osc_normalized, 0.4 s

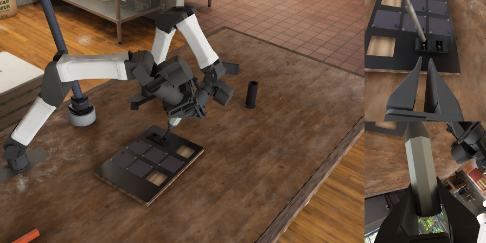R 420 79 203, 12 72 -68, -73 53 43, 34. L 331 175 87, 0 -87 -50, -100 0 0, 12. Camera 1034 -653 883, -51 62 -60, 75 66 4

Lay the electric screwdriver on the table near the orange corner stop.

[-0.095, -0.134, 0.085, -0.040, -0.010, 0.007, 0.37, -0.007, 0.021, 0.134, 0.077, -0.111, -0.084, -0.13]
